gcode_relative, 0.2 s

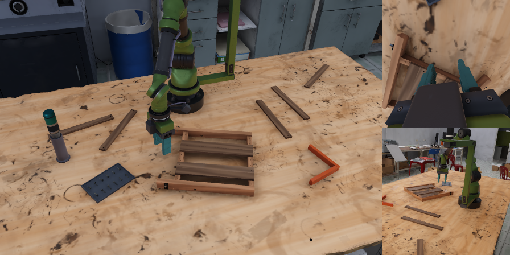R 325 -172 79, 0 0 -100, -96 -27 0, 48. Camera 1163 -335 857, -74 23 -64, 30 95 0

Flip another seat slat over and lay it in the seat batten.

G91 G1 X-23.9 Y-38.4 Z1.0 A0.1 B-0.2 C7.7 S48.3
